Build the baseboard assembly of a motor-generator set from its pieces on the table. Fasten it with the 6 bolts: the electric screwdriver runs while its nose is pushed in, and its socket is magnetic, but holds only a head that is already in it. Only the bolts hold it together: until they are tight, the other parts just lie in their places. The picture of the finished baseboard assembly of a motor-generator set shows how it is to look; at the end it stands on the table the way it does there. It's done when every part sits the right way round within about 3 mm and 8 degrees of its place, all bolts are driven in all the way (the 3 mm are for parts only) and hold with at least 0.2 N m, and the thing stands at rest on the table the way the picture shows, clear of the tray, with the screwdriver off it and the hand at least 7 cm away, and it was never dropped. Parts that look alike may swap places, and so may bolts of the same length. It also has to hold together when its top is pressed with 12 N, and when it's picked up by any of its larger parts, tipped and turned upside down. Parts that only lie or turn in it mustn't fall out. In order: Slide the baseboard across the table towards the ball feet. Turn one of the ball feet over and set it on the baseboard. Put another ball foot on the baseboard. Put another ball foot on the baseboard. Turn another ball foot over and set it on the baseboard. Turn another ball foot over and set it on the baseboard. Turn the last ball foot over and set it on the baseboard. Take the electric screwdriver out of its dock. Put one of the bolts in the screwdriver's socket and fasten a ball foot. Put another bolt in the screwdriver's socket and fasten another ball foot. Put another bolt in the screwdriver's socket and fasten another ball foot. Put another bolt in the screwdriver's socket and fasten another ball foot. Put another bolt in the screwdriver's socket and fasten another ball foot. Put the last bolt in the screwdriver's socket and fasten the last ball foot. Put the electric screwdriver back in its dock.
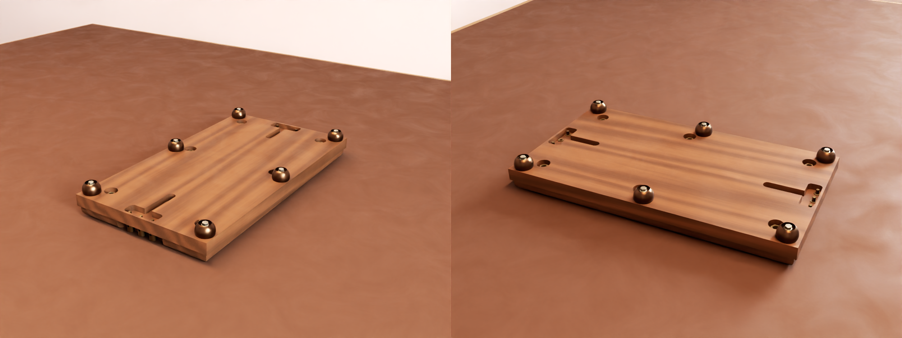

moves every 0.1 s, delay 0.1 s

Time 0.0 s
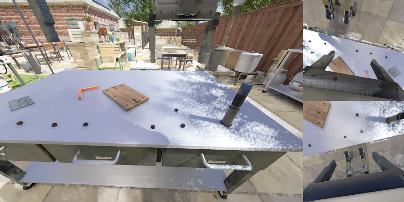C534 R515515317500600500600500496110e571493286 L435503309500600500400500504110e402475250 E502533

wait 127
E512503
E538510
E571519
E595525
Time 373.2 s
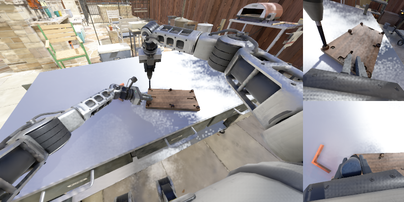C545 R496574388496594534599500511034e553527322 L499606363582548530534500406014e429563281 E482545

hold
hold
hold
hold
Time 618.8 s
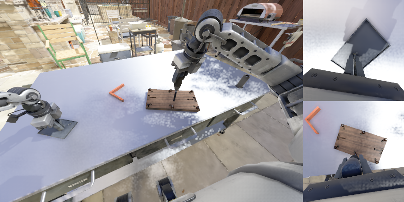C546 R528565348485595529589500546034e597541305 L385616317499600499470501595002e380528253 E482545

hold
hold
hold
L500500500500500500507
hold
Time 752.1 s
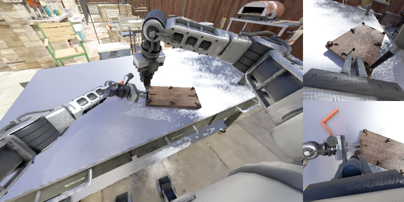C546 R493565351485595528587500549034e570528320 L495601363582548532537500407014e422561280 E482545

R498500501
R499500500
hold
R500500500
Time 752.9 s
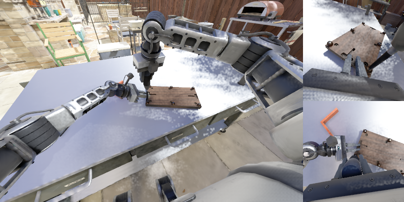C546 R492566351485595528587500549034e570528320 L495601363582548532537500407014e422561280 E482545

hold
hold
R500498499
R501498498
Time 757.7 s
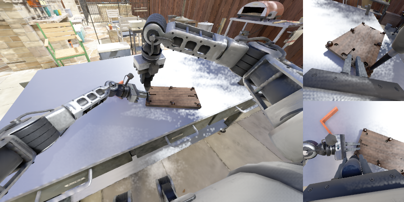C545 R493567350485595528587500549034e570531320 L495601363581548532537500407014e423561280 E482545

hold
R499501500
R499501499
R500501499
R501500499
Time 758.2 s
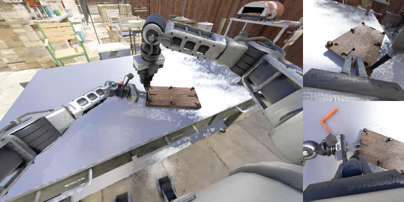C545 R492567350485595528587499549034e570531320 L495601363582548532537500407014e423561280 E482545

R502500500
hold
R501500502
hold
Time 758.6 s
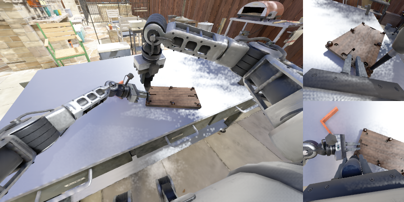C545 R493567350484595528587500549034e570531320 L495601363582548532537500407014e423561280 E482545

R499500502
R498500501
R498500500
R498500499
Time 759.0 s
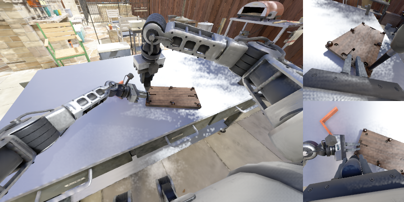C546 R493567351485595528587500549034e570531320 L495601363582548532537500407014e423561280 E482545

R499499498
hold
R501500500
hold
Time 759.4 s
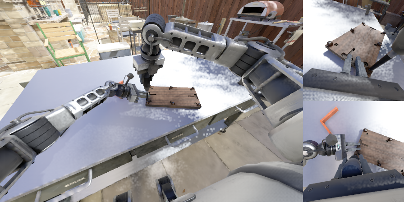C546 R492567350485595528587499549034e569531320 L495601363582548532537500407014e423561280 E482545

R501500500
hold
hold
hold
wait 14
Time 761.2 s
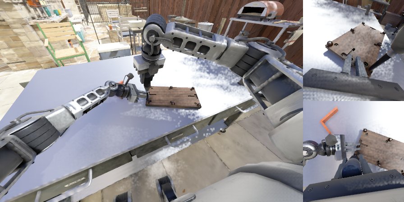C546 R493567350485595528587500549034e570531320 L495601363581548532537500407014e423561280 E482545

R500500500
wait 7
R500501500
R500503500
hold
R500504499
hold
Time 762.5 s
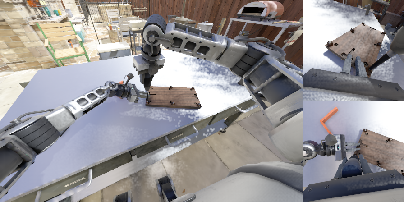C545 R493568350485595528587499549034e570531320 L495601363581548532537500407014e423561280 E482545

R500504500
R500505500
hold
hold
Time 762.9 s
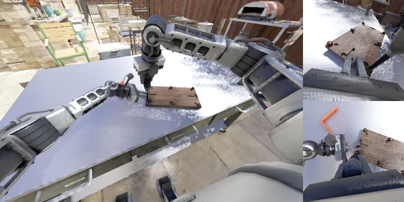C545 R493568350485595528587499549034e570531320 L495601363581548532537500407014e423561280 E482545

hold
R500505499
hold
hold
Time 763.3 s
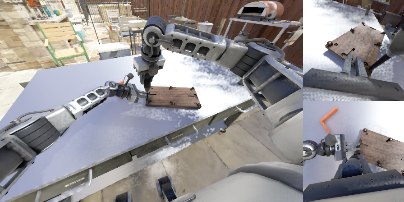C545 R493568350485595529587499549034e570531320 L495601363581548532537500407014e423561280 E482545

hold
R500505500
hold
hold
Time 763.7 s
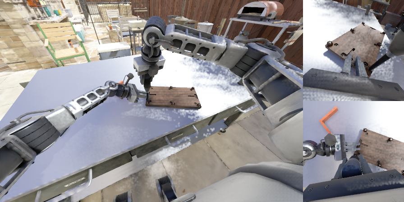C545 R493568350485595528587499549034e570531320 L495601363581548532537500407014e423561280 E482545

R500505500
hold
hold
R500505499
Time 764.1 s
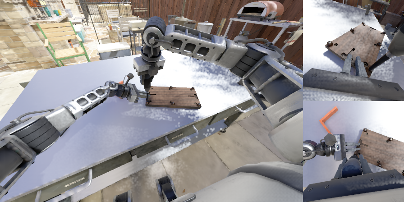C545 R493569350485595528587499549034e570531320 L495601363581548532537500407014e423561280 E482545

hold
hold
R500505500
hold
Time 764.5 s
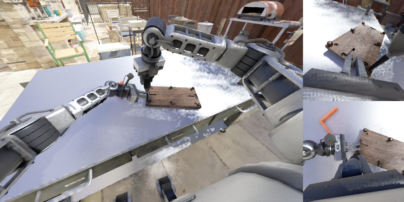C545 R493569350485595529587499549034e570531320 L495601363581548532537500407014e423561280 E482545

R500505500
hold
hold
R500505499
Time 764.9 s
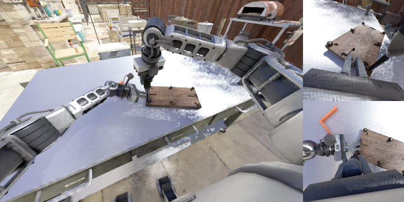C545 R493569350485595528587499549034e570532320 L495601363581548532537500407014e423561280 E482545

hold
R500505500
hold
R500505500
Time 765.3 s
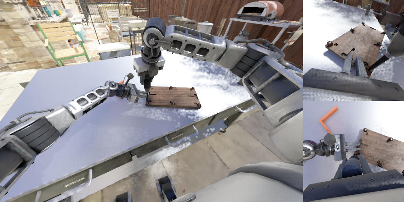C545 R493569350485595528587499549034e570532320 L495601363581548532537500407014e423561280 E482545

hold
R500505499
hold
hold
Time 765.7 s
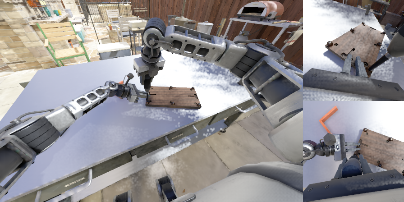C545 R493569350485595529587499549034e570532320 L495601363581548532537500407014e423561280 E482545

R500505500
hold
hold
R500505500
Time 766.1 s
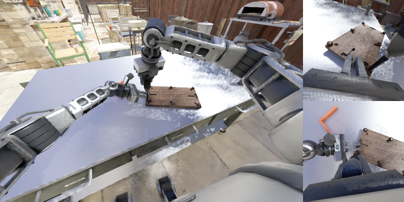C545 R493569350485595528587499549034e570532320 L495601363581548532537500407014e423561280 E482545

hold
R500505499
hold
hold
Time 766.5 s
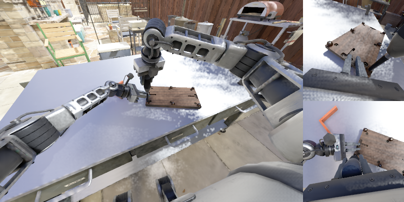C545 R493570350485595529587499549034e570532320 L495601363581548532537500407014e423561280 E482545

R501505500
hold
R500505500
hold
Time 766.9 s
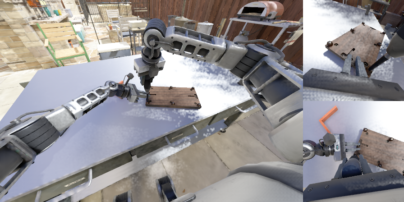C545 R493570350484595528587500549034e570532320 L495601363581548532537500407014e423561280 E482545

R500505499
hold
hold
hold
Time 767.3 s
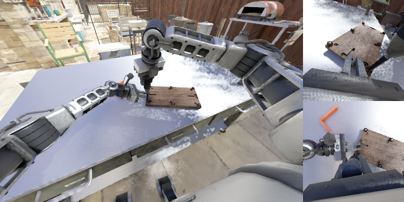C545 R493570350485595529587499549034e570532320 L495601363581548532537500407014e423561280 E482545

hold
Re500507500
R500505500
hold
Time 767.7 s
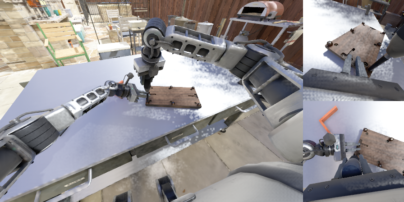C545 R493569350485595529587499549034e570532320 L495600363581548532537500407014e422560280 E482545

hold
hold
hold
hold
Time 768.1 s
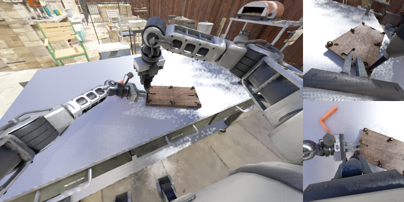C545 R493569350485595528587499549034e570532320 L495600363581548532537500407014e422560280 E482545

hold
L500501500
R500503499 L500503501
R500500499 L500504501
R500498499
R500497499 L500504500
R500494499
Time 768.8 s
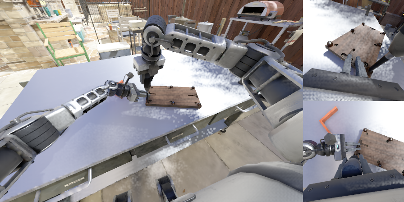C545 R493568350485595529587499549034e570532320 L495600363582548532537500407014e423561280 E482545

R500489499
R500485499
R502484500 L500501499
R506478497 L499495500
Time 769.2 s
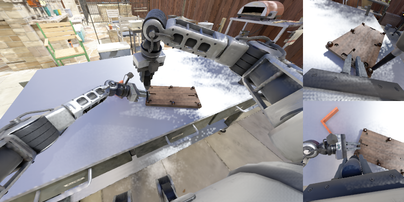C545 R493564350485595528587500549034e569529320 L495600363582548532537500407014e422561280 E482545

R511472491500501500500 L496486498499499501504
R517471484500502500500 L491478492498497502500
R522473478500503500500 L484476484496495504500
R526476472500504500500 L477479477493493506500
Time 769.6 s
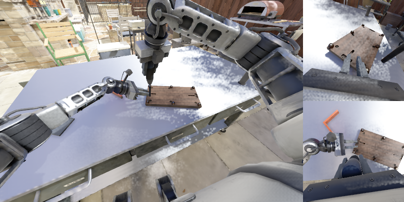C546 R499552345485595528588500547034e575524318 L492593360579551534540499408018e413554278 E482545

R527480471500503500500 L472483471491492507500
R525485473500503500500e524485487 L469484469491491507500
R520489478 L467484469492490507504
R514492485500502499500 L465485469492490508500
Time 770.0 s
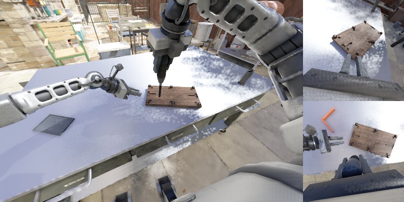C546 R510544333486595529590500543034e585519313 L480585348569563537552493415018e395538271 E482545

R508495492 L465487469492489508500
L466488470492489507500e478466475
R501499499 L467488471493489507504
L467489471493488508500
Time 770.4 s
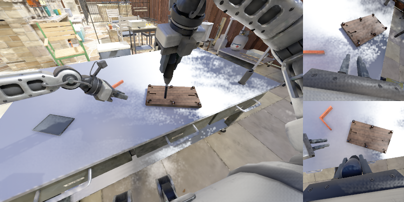C546 R512543330487595529591499542034e586518312 L464580335555574540567491426026e385524259 E482545

L466491470492488508500
L465491469493488508500
L464492467493488508505
L464493468494487508500
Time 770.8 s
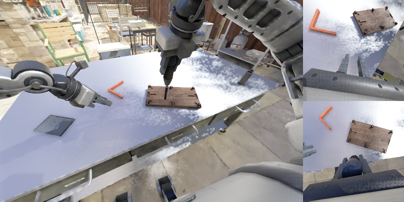C546 R513544329487595529591499542034e586519312 L451576323540582541579492439026e379519249 E482545

L465494470494487508500e491491469
L468496473495489508500
L474497477496491506500
L482499484497493504500
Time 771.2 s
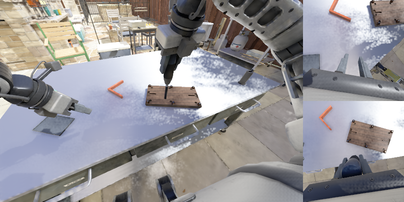C546 R513542329487595529591499542034e586518312 L435572308521589540590498457031e373515233 E482545

L489500491498496503505
hold
R500499500
L500500500500500500497
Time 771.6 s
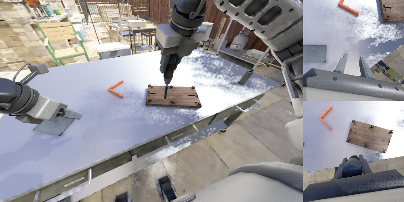C546 R513543330487595529591499542034e586518312 L431572305516590539592500462036e373515230 E482545

hold
hold
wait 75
L500500501 B500500498
R503499499500501500500 L502500502 B500500492
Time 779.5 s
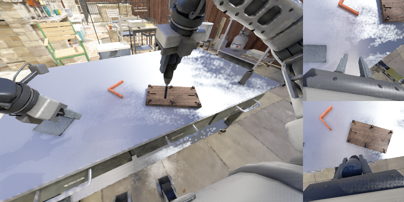C546 R513542330487595529591499542034e586518312 L431572305516590539592500462033e373515231 E482545

R507499499500502500500 L505500504500502500500 B500500485
R510499499500502501500 L508500506500503500500 B500500478
R511499499500503501500 L509500506500503500500 B500500471
R512499498500503500500 L509500507500503500500 B500500464
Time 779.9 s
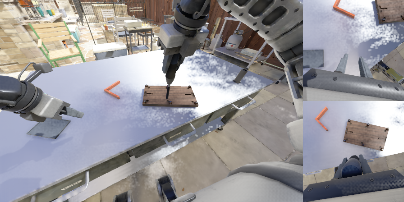C546 R516542329487595530592500540034e591519309 L434572307518590539591500459033e374514236 E482545

R512499498500503499500 L509499507500503500500 B500500458
R511499498500503500500 L509499506500503500500 B500500452
R510499498500503500500 L509500506501503500500 B500500446
R510499498500503500500 L509500506501502500500 B500500441
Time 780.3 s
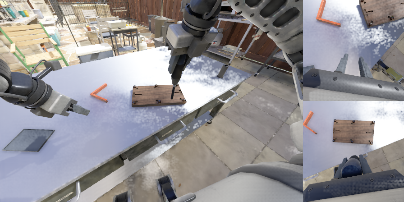C546 R521542328489595530594500535034e595519306 L438572310519590538589500455033e376513242 E482545

R510499498500502500500 L508500505500502500500 B500500437
R509499498500502500500 L507500504500502500500 B500500432
R508499498500502500500 L507500504500502500500 B500500428
R507499498500502500500 L506500504500502500500 B500500425
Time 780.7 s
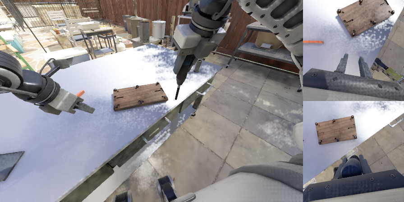C546 R525542328490595531595500532034e599520303 L441572312521590538588500452033e378513246 E482545

R506499498 L505500504500502500500 B500500422
R505499498500501500500 L504499503 B500500420
R504499499500501500500 L504499502500501500500 B500500419
R503499499500501500500 L503500501 B500500418
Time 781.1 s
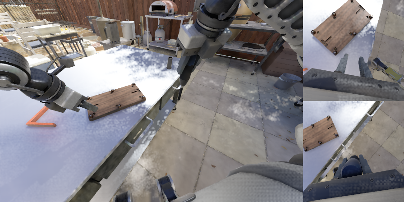C546 R527542327491595531595500530034e600520301 L443572313521590537587500450033e379512249 E482545

R503499499 L502500501501501500500 B500500417
R502499499500501500500 B500500418
B500500419
R498499500 L499500499 B500500420
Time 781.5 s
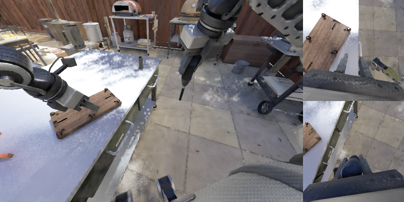C546 R528543327491595531596500529034e601520301 L444572314522590537586500449033e380512249 E482545

L498500499 B500500422
R497499500500499500500 L497500498500499500500e500496497 B500500426
R496499501500498500500 L496500497 B500500429
R494499501 L495499497500498500500 B500500433
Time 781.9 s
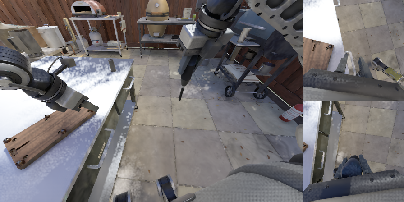C546 R527542327491595531596500529034e600520302 L443572313521590537586500450033e379511248 E482545

R494499501500499500500 L495500497 B500500437
R493499501500498500500 L495500496500498500500 B500500442
R493499501500498500500 L494500495500498500500 B500500447
R492499501500498500500 L492500495500498500500 B500500453
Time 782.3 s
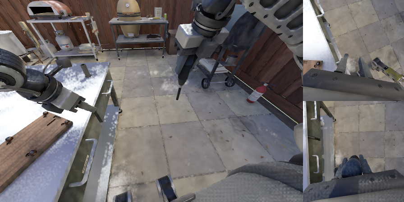C546 R524542328490595530595500532034e597520305 L441572312520590538588500452033e377512244 E482545

R490499502500497500500e494496504 L492500495500498500500 B500500459
R490499502500497500500 L492500494500497500500 B500500465
R489498501500497500500 L491500494500497500500 B500500472
R489499501500497500500 L491500493500497500500 B500500479
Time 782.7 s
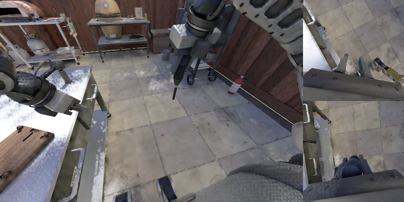C546 R520543328489595530593500536034e593519308 L437572309519590538590500456033e375513239 E482545

R488499502500497500500 L490500493500497500500 B500500486
R488499502500497500500 L490500493500497500500 B500500493
R488499501500497500500 L491500493500497500500 B504500498
R490499500500498500500 L492500493 B514500500
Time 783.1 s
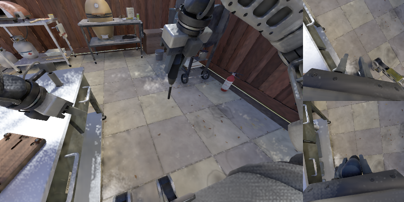C546 R516543329487595529592500540034e589519310 L434572307517590539591500459033e374514234 E482545

R494500501500499500500 L495501496500499500500 B528500500
R497500502500499500500 B542500499
R499500502 L499501501 B552500499
B557500499
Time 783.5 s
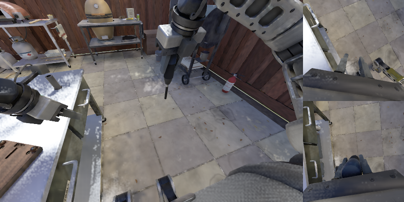C545 R513543329487595529591500542034e585518315 L431572305516590540592500461033e372515234 E482545

B559500499
B558500499
B553500499
B545500499
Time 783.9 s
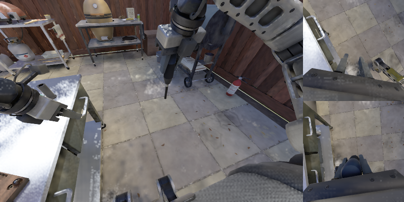C546 R513543329487595529591500542034e586518314 L431572305517590540592500461033e372515233 E482545

B534500499
B521500499
R500498498 L500499498500499500500 B508500500
R499498498 B500500504
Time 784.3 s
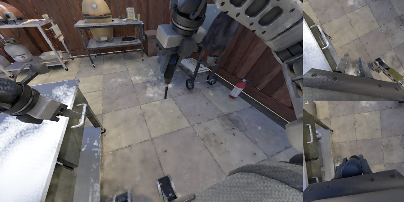C546 R513543329487595529591500542034e587518311 L431572305517590539592500461033e373515230 E482545

R496498499501499500500 L497499497500499500500 B498500510
R492499501500498500500 L494500495500498500500 B499500517
R490499501500497500500 L492500494500497500500 B501500524
R489499500500497500500 L492500493500497500500 B501500530
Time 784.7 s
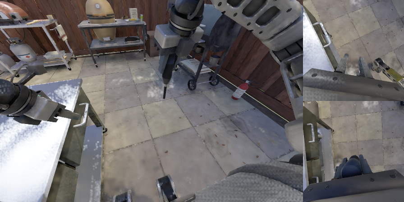C546 R510543330486595529590500544034e583518314 L429572303516590540593500464033e372516226 E482545

R489499500500497500500 L492500493500497500500 B501500536
R489499500500497500500 L492500493 B500500541
R490499500500498500500 L492500493500498500500 B500500547
R490499500500498500500 L493500492500497500500 B500500553
